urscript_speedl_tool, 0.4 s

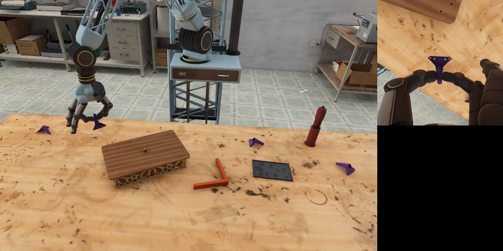R -387 579 900, -2 100 1, -80 -1 -60, 9, tips 0 -19 158, 30 100 173, 0 14 160, -30 100 173. Camera 702, 1 56 83, 100 -2 0

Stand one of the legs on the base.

speedl(in_tool([0.134, 0.029, -0.015, -0.02, -0.02, -0.66]), a=5)
rq_move(255)
set_thumb([0.000, 0.000, 0.000])
set_index([0.000, 0.000, 0.000])
set_middle([0.000, 0.000, 0.000])
set_ring([0.000, 0.000, 0.000])
